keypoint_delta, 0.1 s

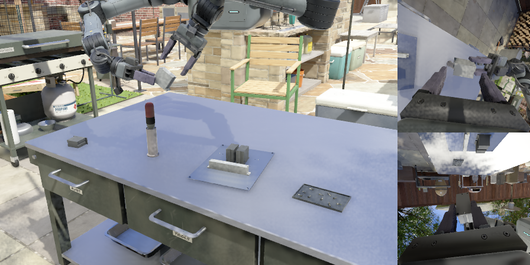R -158 281 1242, 90 27 -34, 32 14 94, 34. L -87 227 1225, -58 81 7, -75 -57 33, 77. Base. Camera 601, -1 36 93, 100 3 0

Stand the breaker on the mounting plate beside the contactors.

R500500500505502514495497486 L497504500500500501499500500
